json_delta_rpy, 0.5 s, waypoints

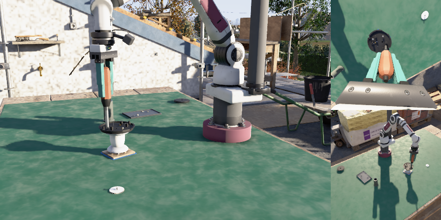R 435 46 198, 0 0 -100, 72 69 0, 29. Camera 615 1044 391, -33 -91 -24, -94 34 -1

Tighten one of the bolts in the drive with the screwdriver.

{"arm": {"position": {"x": 0.1, "y": 0.0, "z": -2.3}, "rotation": {"roll": 0.1, "pitch": 0.0, "yaw": 0.0}, "grip": 0.00}}
